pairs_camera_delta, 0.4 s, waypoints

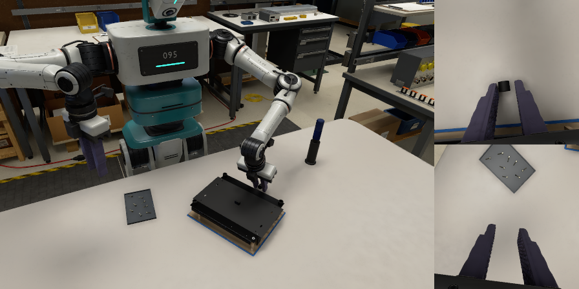R -329 65 815, -3 83 56, 80 35 -48, 34. L 165 159 1127, 21 56 80, 83 33 -45, 26. Base. Camera 782, 2 -82 -57

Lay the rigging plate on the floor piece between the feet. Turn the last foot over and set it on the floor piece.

R: position x=+0 y=+0 z=+0 rotation rx=+0.0 ry=-0.4 rz=-0.1 | L: position x=+2 y=-3 z=+1 rotation rx=-9.5 ry=-3.7 rz=+5.1 | base forward=+0 left=+0 turn_left=+0.0
